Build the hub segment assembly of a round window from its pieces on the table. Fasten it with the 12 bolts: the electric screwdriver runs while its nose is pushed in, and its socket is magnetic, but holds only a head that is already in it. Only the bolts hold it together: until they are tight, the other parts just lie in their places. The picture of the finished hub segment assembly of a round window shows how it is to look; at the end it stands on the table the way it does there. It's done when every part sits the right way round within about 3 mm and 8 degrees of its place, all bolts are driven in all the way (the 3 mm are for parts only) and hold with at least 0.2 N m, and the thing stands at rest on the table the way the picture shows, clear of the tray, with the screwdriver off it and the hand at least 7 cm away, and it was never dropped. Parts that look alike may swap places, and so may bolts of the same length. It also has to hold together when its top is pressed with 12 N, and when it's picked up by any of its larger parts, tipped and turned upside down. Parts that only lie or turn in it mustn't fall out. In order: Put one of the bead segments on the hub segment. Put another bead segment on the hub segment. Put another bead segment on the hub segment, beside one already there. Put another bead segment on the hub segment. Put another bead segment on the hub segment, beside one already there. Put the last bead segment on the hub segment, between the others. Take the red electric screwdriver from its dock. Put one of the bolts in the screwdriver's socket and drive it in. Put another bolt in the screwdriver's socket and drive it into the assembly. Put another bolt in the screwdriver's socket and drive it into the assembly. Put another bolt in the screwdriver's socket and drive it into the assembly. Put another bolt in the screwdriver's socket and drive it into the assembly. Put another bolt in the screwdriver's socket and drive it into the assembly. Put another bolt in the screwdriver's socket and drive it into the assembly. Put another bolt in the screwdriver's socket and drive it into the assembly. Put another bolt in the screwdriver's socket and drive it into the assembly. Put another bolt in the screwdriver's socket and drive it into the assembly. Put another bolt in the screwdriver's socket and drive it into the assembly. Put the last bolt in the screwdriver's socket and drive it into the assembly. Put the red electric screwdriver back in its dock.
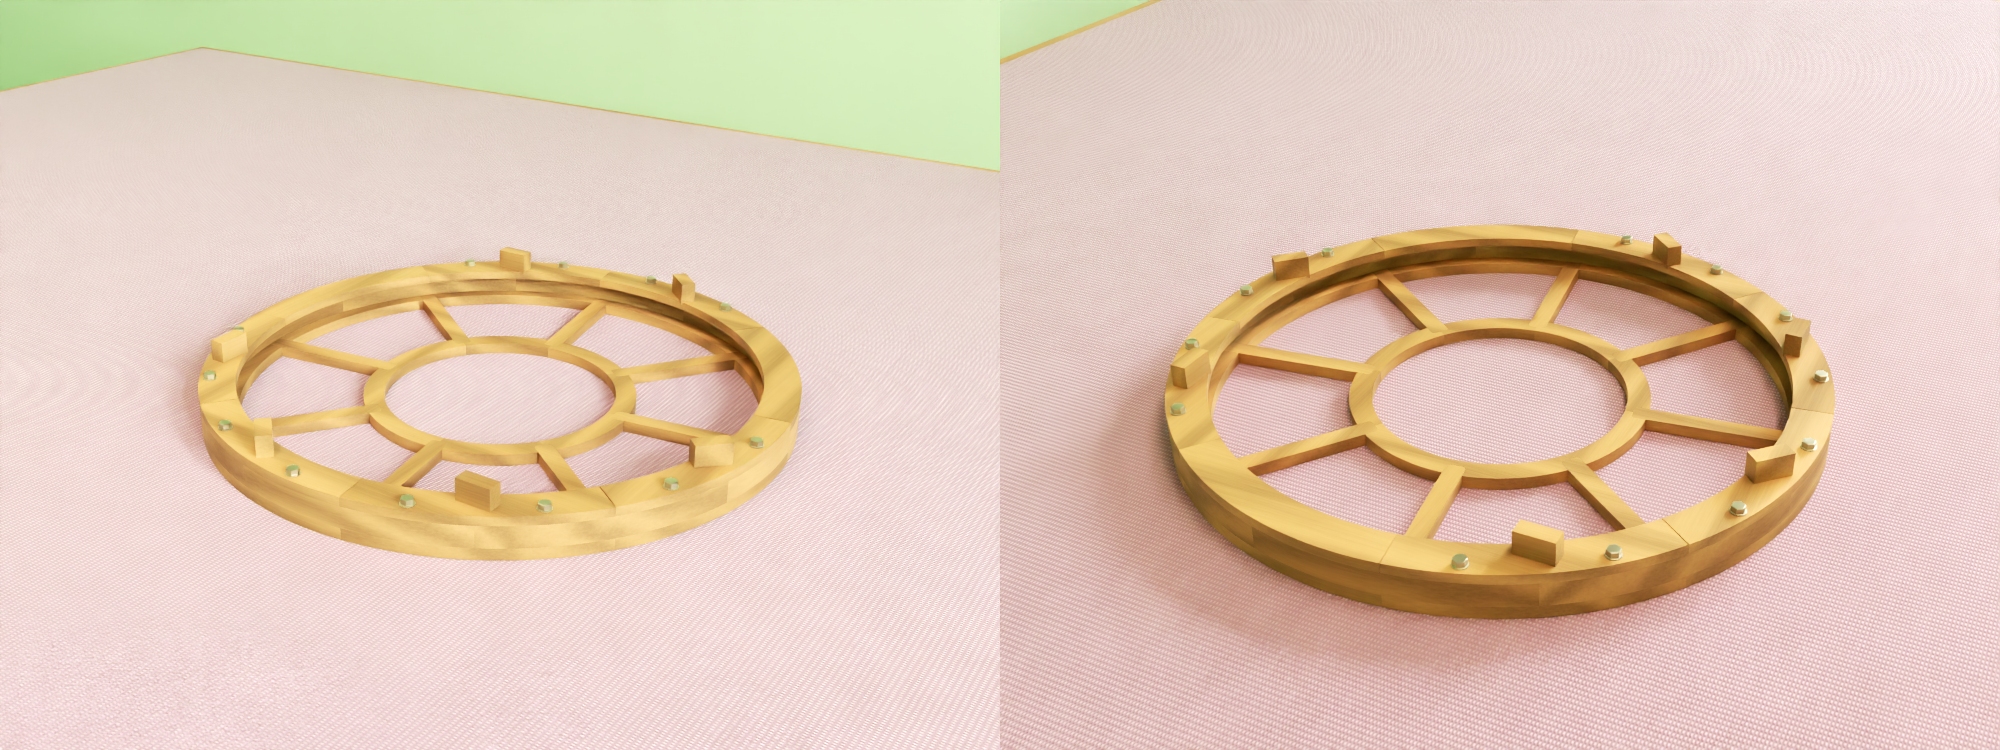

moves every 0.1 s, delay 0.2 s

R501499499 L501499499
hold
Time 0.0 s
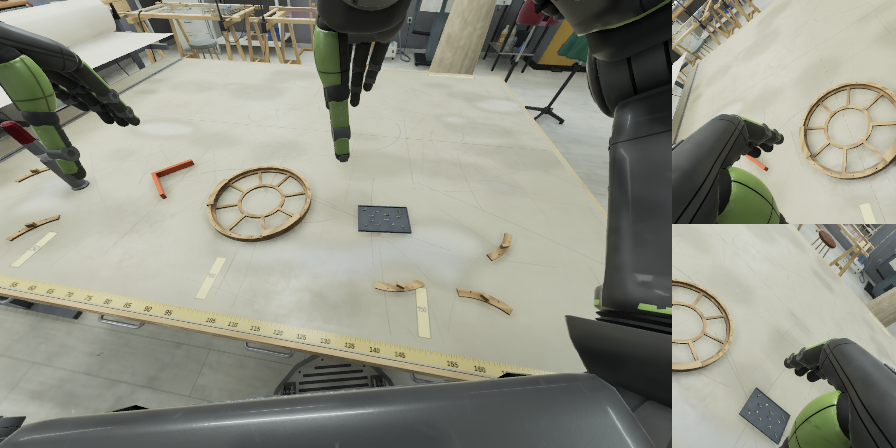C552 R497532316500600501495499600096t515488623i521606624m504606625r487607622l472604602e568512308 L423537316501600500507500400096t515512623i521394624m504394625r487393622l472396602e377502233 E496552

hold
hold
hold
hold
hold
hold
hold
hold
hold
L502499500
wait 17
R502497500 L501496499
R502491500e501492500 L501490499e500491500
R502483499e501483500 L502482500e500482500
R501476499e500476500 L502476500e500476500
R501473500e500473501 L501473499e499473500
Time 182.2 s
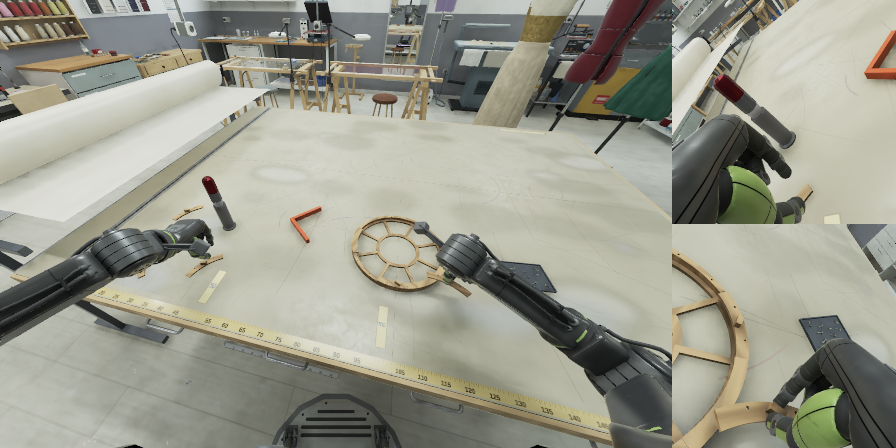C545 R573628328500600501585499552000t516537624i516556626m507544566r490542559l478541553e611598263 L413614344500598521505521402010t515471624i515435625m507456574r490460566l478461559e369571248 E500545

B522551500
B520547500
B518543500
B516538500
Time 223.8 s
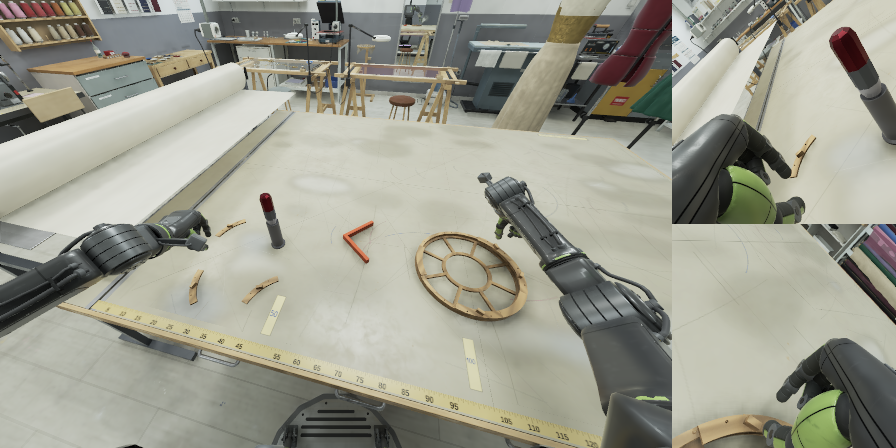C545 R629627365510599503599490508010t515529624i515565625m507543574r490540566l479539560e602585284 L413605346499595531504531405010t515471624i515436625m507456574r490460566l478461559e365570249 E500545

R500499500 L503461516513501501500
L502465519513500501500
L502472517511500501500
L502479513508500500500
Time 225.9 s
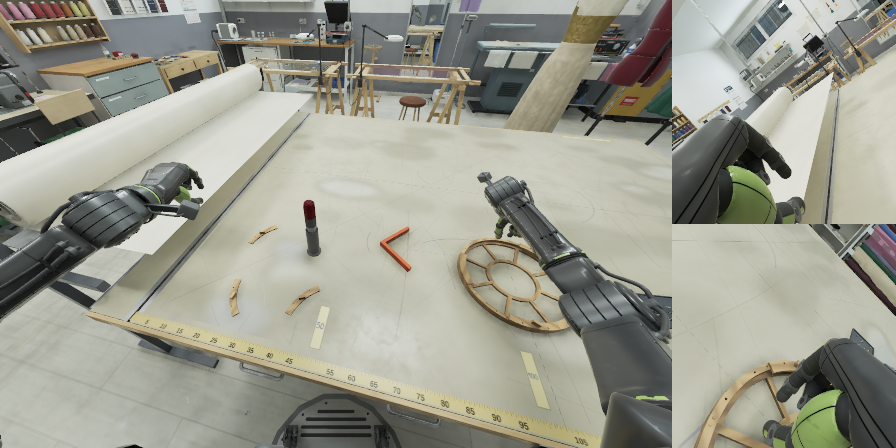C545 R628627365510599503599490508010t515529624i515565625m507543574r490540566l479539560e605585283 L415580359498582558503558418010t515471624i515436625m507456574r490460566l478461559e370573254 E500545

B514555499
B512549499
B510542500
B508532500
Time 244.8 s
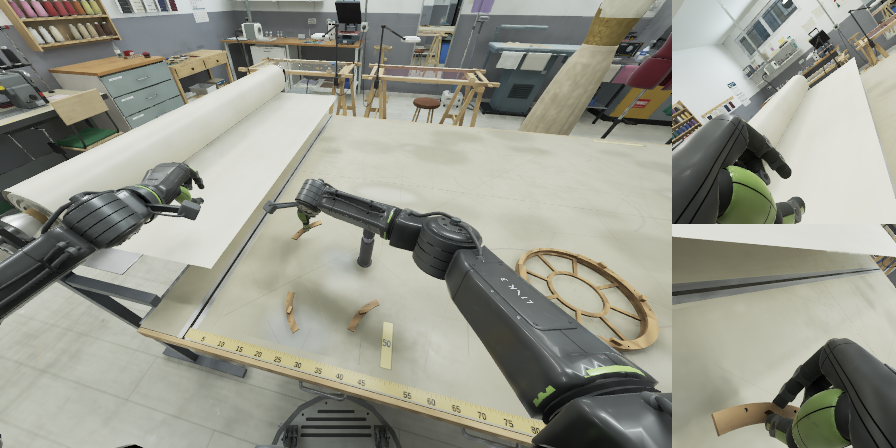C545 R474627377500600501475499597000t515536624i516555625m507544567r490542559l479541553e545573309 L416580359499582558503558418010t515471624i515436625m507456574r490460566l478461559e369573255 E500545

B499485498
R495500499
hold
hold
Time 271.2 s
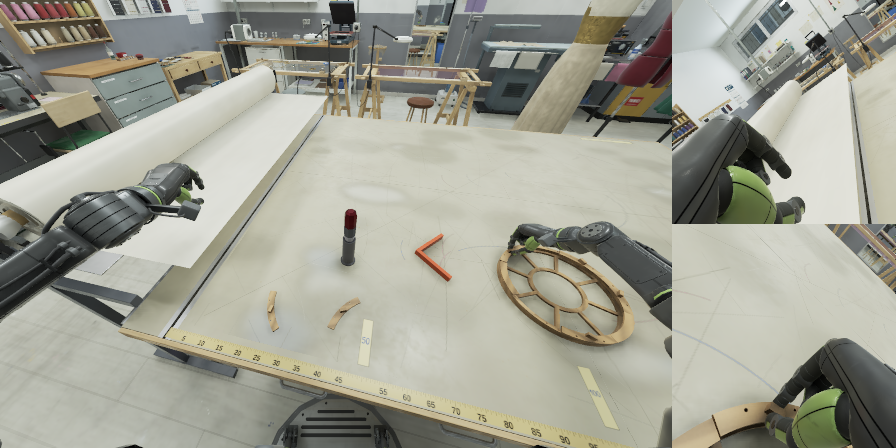C545 R640640361494599509496491599000t516536624i516555625m507544567r490542559l479541553e619575266 L415580359498582558503558418010t515471624i515436625m507456574r490460566l478461559e367573255 E500545

hold
hold
hold
Rt500504499
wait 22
Rt500504499
hold
hold
hold
hold
hold
hold
hold
hold
hold
hold
hold
hold
hold
hold
hold
hold
hold
hold
hold
hold
Ri501495498
Rt500501499i500498499
Rt500499500i500501500
Rt500497500i500503500
Rt500495500i499505500
Rt500493500i499509500m500500502r500500502l500500502
Rt500495500i499509500m500500505l500498503
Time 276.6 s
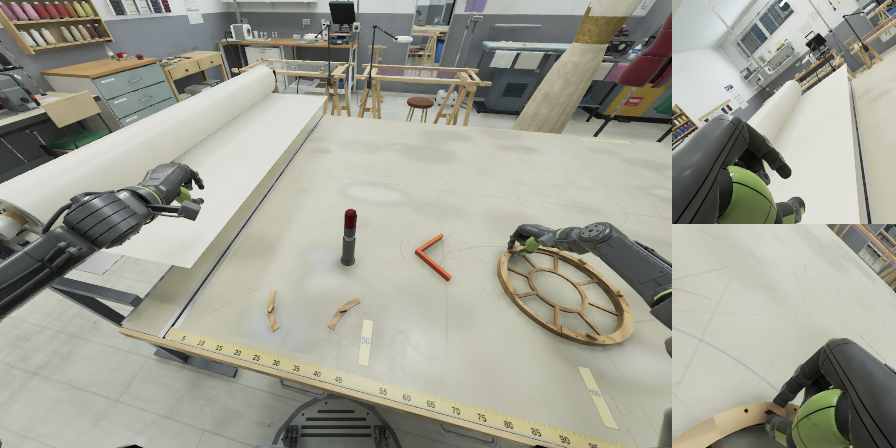C545 R640640361494599509496491599001t515534624i516557625m507544567r490542559l479541553e619575266 L415580359498582558503558418010t515471624i515436625m507456574r490460566l478461559e367573255 E500545

Rt500498500
Ri500501500m499500505r500500502l500499504
Rm499500502
Rm500500502r500500502l500500502
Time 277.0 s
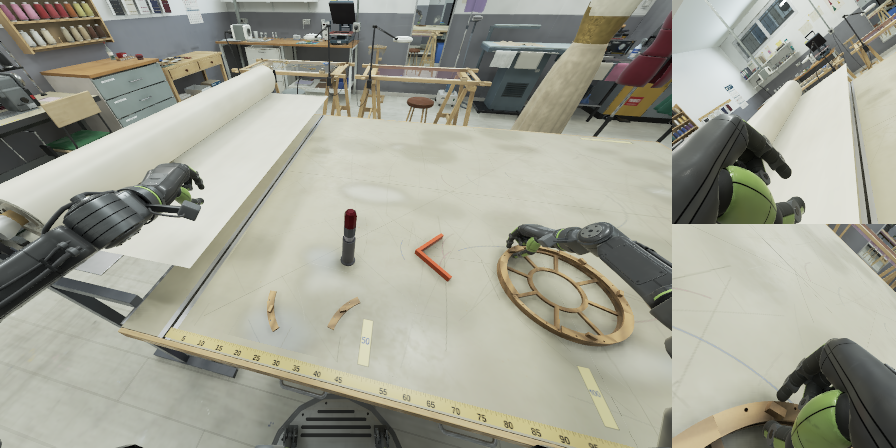C545 R640640361494599509496491600011t515529624i515566625m507544571r490542561l479539556e619575266 L415580359498582558503558418010t515471624i515436625m507456574r490460566l478461559e367573255 E500545

R499494499r500500502l500500501
R499488499r500500502
R500482499m500500501
R500479499r500499501
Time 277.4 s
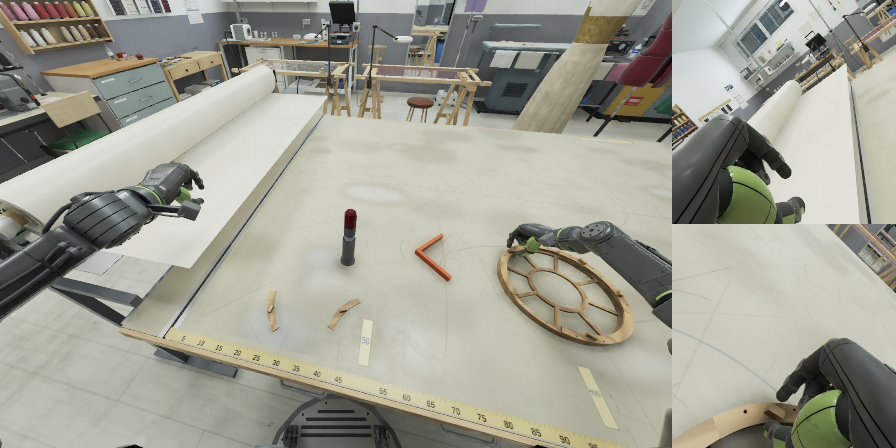C545 R640639361494599509496491599010t515529624i516565625m507543573r490541564l478539559e619574266 L415580359498582558503558418010t515471624i515436625m507456574r490460566l478461559e367573255 E500545

R499484499r500499501
R499493499
hold
Rr500500501
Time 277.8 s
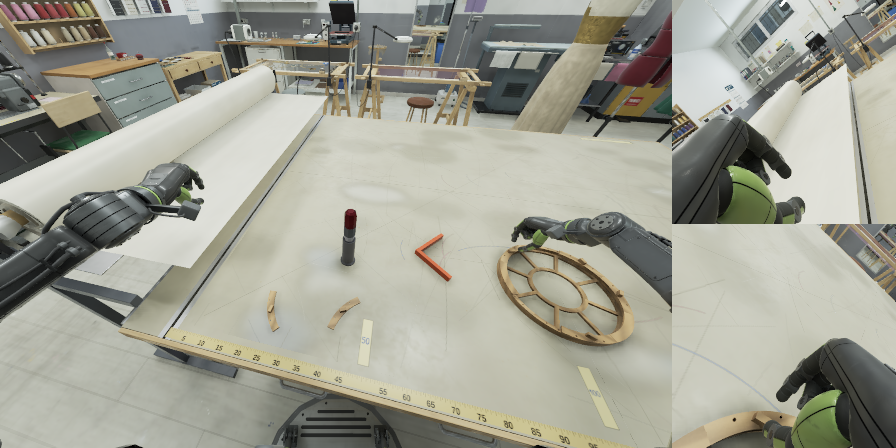C545 R640632361494599509496491599010t515529624i516565625m507543574r490541565l478539559e621571264 L415580359498582558503558418010t515471624i515436625m507456574r490460566l478461559e367573255 E500545

hold
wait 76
R499496499
R500488499
R501481499
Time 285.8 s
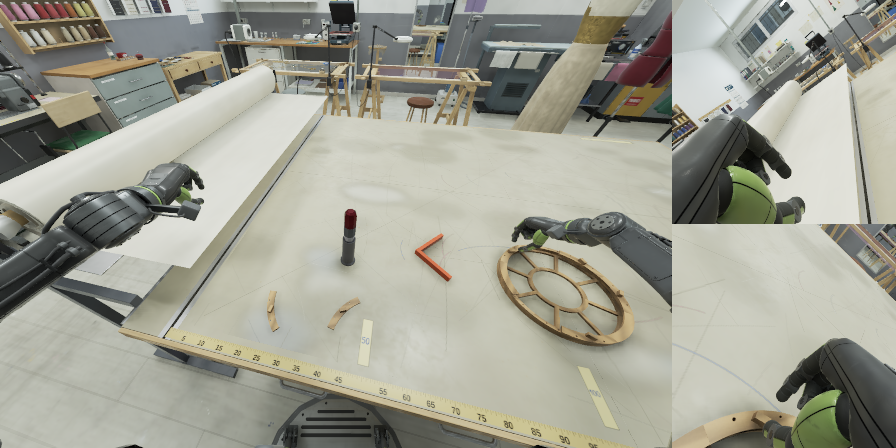C545 R640632361494599509496491599010t515529624i516565625m507543574r490540566l478539559e621571264 L415580359498582558503558418010t515471624i515436625m507456574r490460566l478461559e367573255 E500545

R500485499
hold
hold
hold
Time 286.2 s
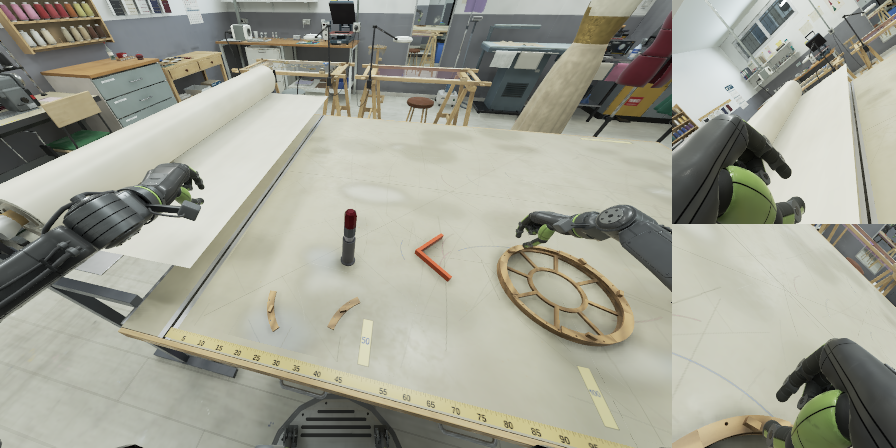C545 R640627361494599509496491599010t515529624i516565625m507543574r490540566l478539559e622569263 L415580359498582558503558418010t515471624i515436625m507456574r490460566l478461559e367573255 E500545

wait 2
B501503500
B502514501
R498498499 B504527502
B505533503
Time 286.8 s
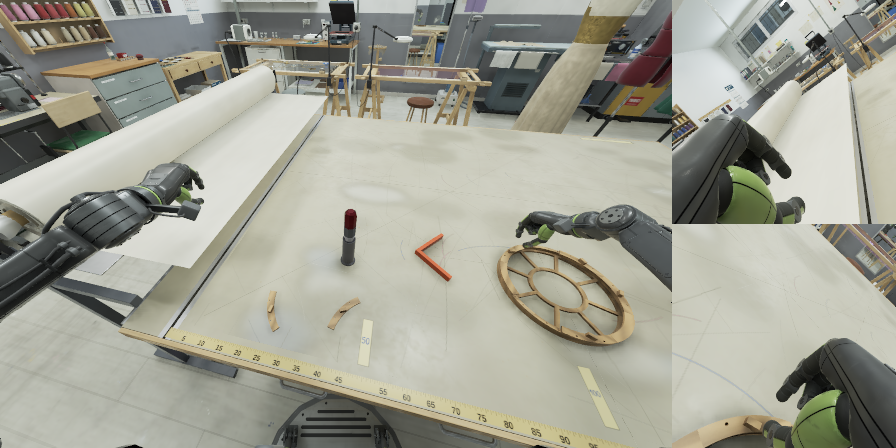C545 R640627361494599509496491599010t515529624i516565625m507543574r490540566l478539559e621569263 L415580359498582558503558418010t515471624i515436625m507456574r490460566l478461559e366573255 E500545

B504526503
hold
hold
hold
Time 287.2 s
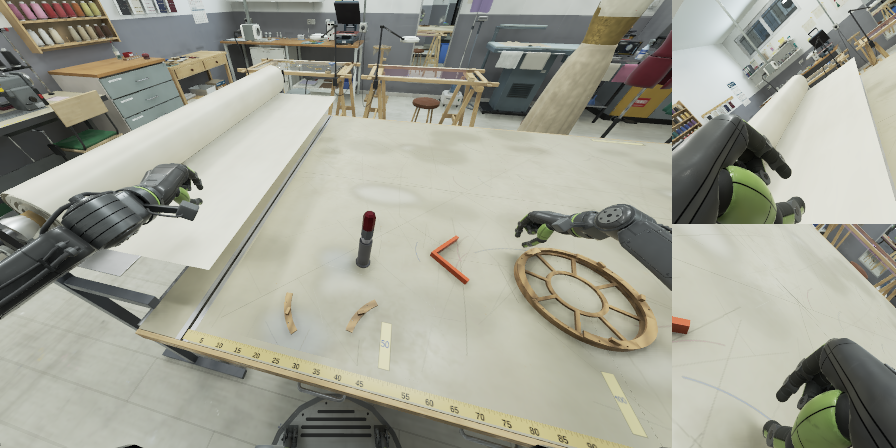C545 R641626360495600509495491599010t515529624i516565625m507543574r490540566l478539559e625569262 L415581359499582557504557418010t515471624i515436625m507456574r490460566l478461559e369573255 E500545

hold
hold
hold
hold
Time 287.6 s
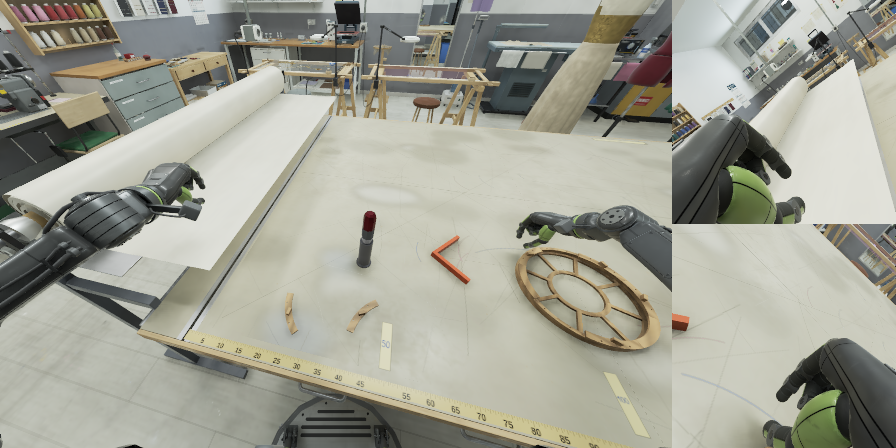C545 R640628360494599509496491600010t515529624i516565625m507543574r490540566l478539559e620569263 L415579359498582558503558418010t515471624i515436625m507456574r490460566l478461559e365573255 E500545

hold
hold
hold
hold
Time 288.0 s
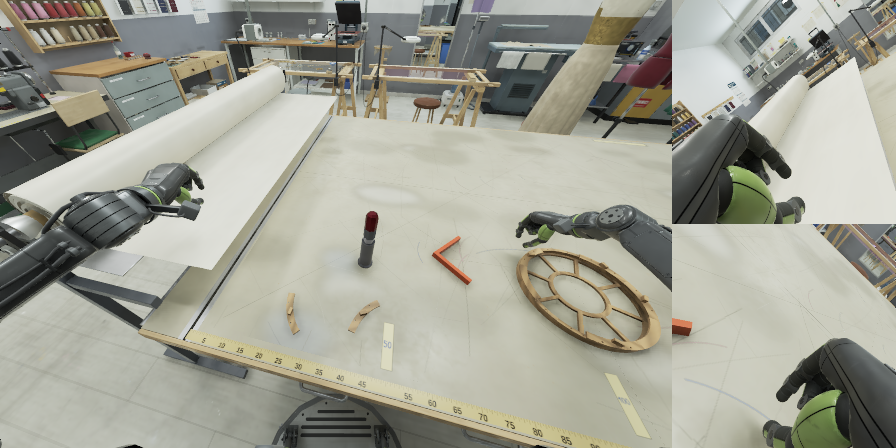C545 R640627360494599509496491599010t515529624i516565625m507543574r490540566l478539559e622569263 L415580359498582558503558418010t515471624i515436625m507456574r490460566l478461559e367573255 E500545

hold
hold
hold
hold
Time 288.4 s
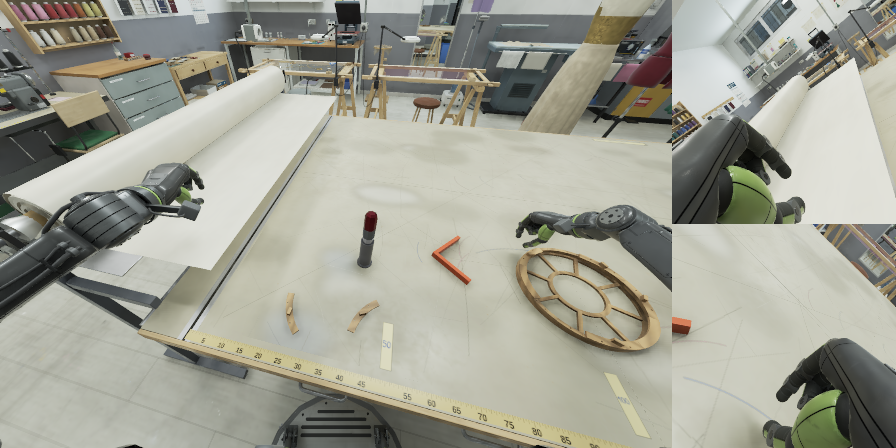C545 R640627360494599509496491599010t515529624i516565625m507543574r490540566l478539559e622569263 L415580359498582558503558418010t515471624i515436625m507456574r490460566l478461559e366573255 E500545

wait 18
R498498499t500499500i500501500
R490499496500498500500
R479499493500496500500
R467499490500494499500
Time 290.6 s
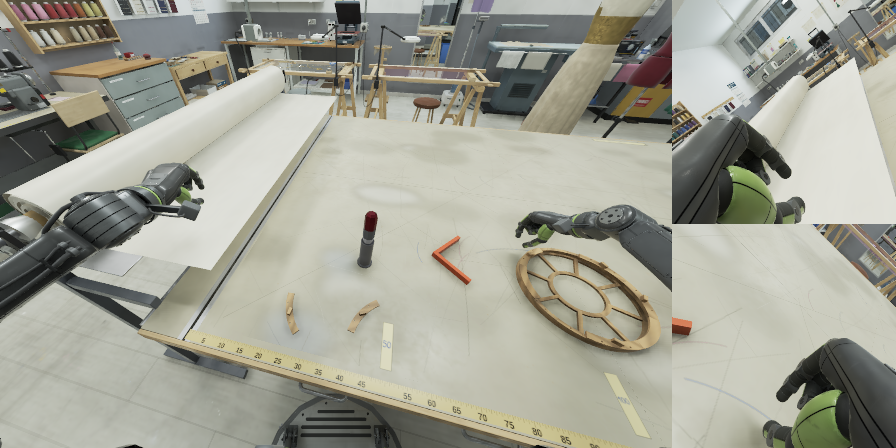C545 R639627360494599509495491599010t515529624i516565625m507543574r490540566l478539559e622569263 L415580359498582558503558418010t515471624i515436625m507456574r490460566l478461559e366573255 E500545

R456499487500492499500
R452499486499490500500
R452497486499490500500
R453498486499491500500
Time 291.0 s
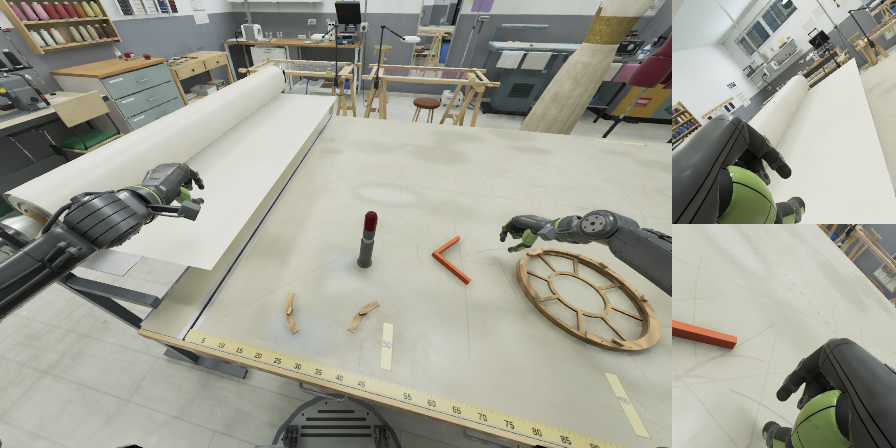C545 R623627356495600508485491598011t515528624i516566625m507543574r490540566l478539559e624567257 L415580359498582558503558418010t515471624i515436625m507456574r490460566l478461559e366573255 E500545

R452499487499491500500
R453499487500490500500
R452499486500490500500
R453499485499491500500
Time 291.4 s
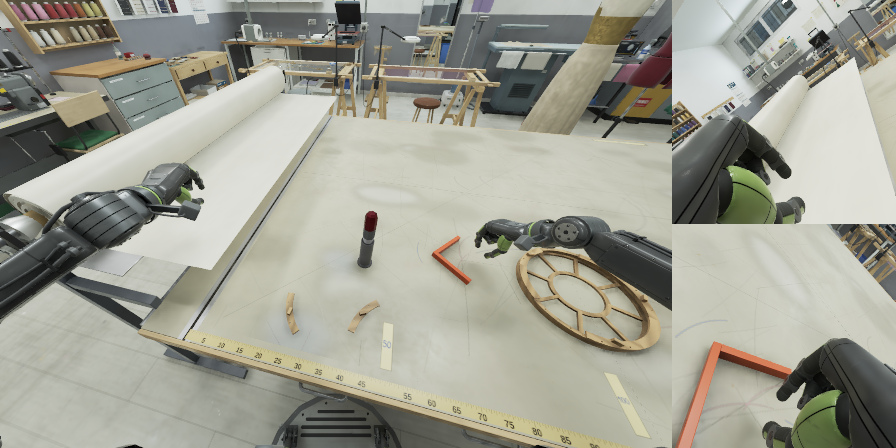C545 R602627351494600506471493595011t515528624i516566625m507543574r490540566l478539559e626565253 L415580359498582558503558418010t515471624i515436625m507456574r490460566l478461559e367573255 E500545

R453499486499490500500e498500506
R454499487500490500500
R454499487500491500500
R454500486499491499500
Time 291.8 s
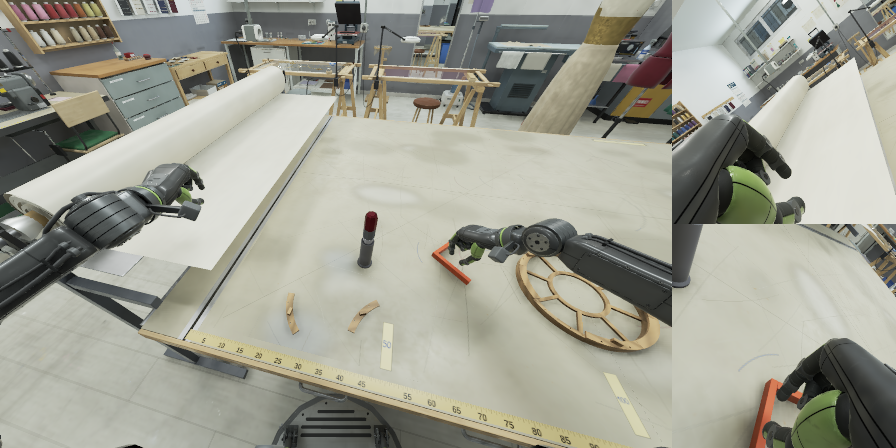C545 R581627345494600505456493590011t515528624i516566625m507543574r490540566l478539559e626566254 L415580359498582558503558418010t515471624i515436625m507456574r490460566l478461559e367573255 E500545

R455499486499490499500
R454498487500490500500
R453498488500491500500
R453499487500491500500
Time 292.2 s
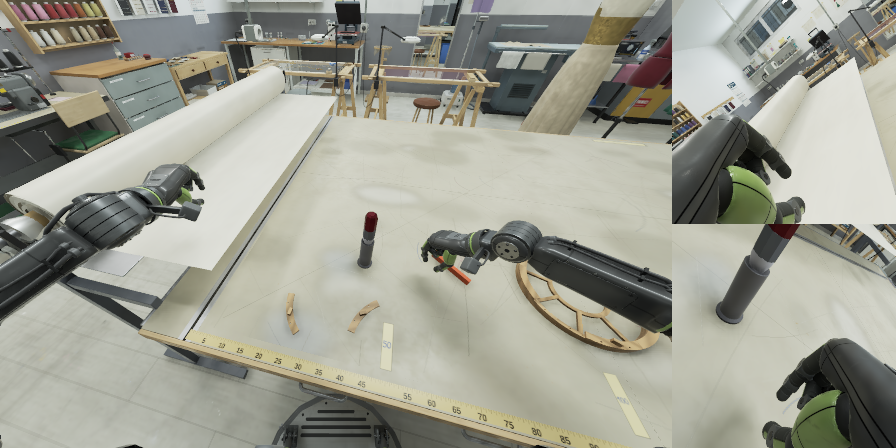C545 R561628340495600503444495583011t515528624i516566625m507543574r490540566l478539559e623569259 L415581359498582558503558418010t515471624i515436625m507456574r490460566l478461559e367573255 E500545

R454499487500491499500e487510522
R454499487500491499500
R454498488500490500500
R455499487500490500500
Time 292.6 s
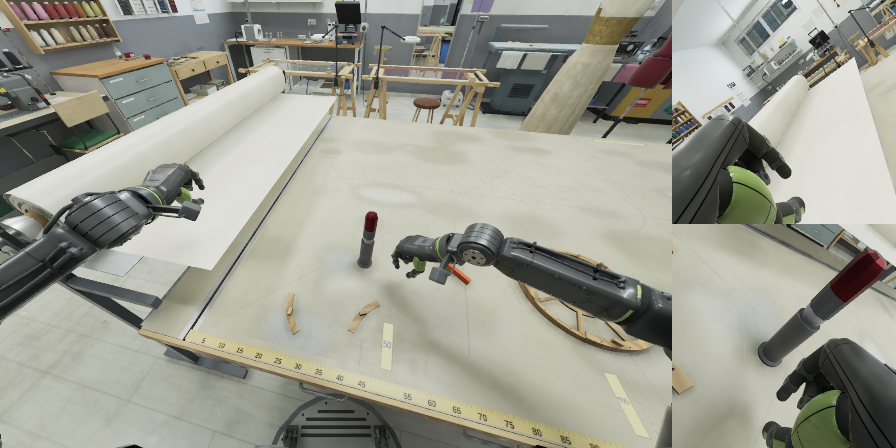C545 R540627335496600502433495574011t515528624i516566625m507543574r490540566l478539559e618574267 L415580359498582558503558418010t515471624i515436625m507456574r490460566l478461559e367573255 E500545

R454499486500491499500
R455498487500491499500
R455498487500490500500
R455499487500490500500
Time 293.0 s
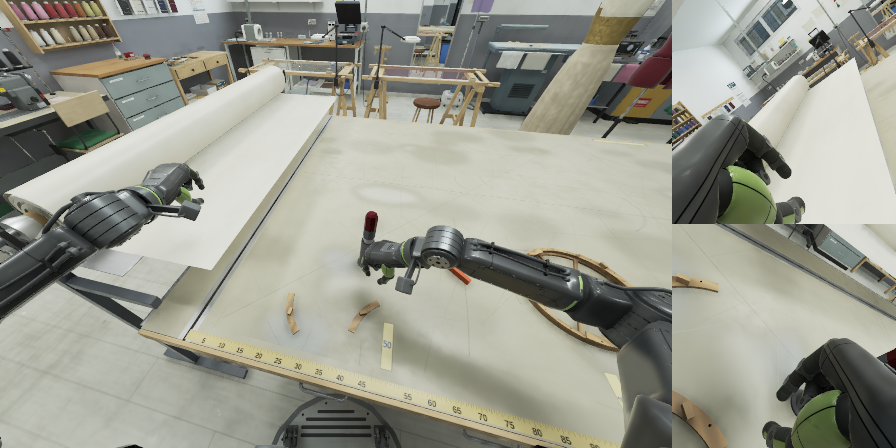C545 R519627329497600501423496563011t515528624i516566625m507543574r490540566l478539559e609580278 L415580359498582558503558418010t515471624i515436625m507456574r490460566l478461559e367573255 E500545

R454500486500491499500
R454499486500491499500e465506524
R454498486500491500500
R455498487500491500500
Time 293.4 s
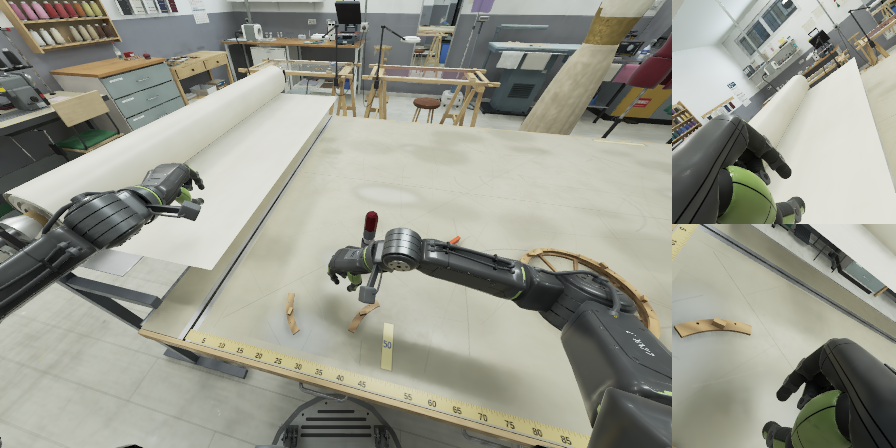C545 R499627324498600500414498551011t515528624i516566625m507543574r490540566l478539559e596586289 L415580359498582558503558418010t515471624i515436625m507456574r490460566l478461559e367573255 E500545

R455499487500491500500
R459502488501491500500
R464507488501492500500
R471513490500494500500
